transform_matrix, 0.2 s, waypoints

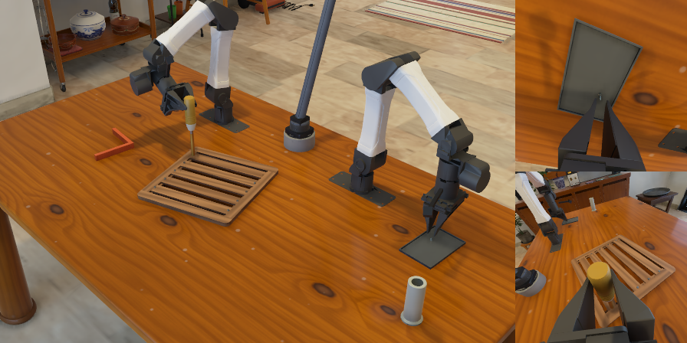R 297 -171 189, 13 90 -41, 99 -14 1, 31. L 123 573 31, 0 0 -100, 9 -100 0, 16. Camera 1321 1198 1026, -58 -61 -54, -72 69 -2
right matrix: 0.052 0.990 0.134 0.297 0.402 -0.144 0.904 -0.171 0.914 0.007 -0.405 0.189; gripper: 0.031
left matrix: 0.996 0.091 -0.001 0.123 0.091 -0.996 0.000 0.573 -0.001 0.000 -1.000 0.031; gripper: 0.016

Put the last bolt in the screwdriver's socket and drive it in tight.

right matrix: 0.047 0.988 0.146 0.297 0.395 -0.153 0.906 -0.172 0.917 0.015 -0.398 0.189; gripper: 0.021
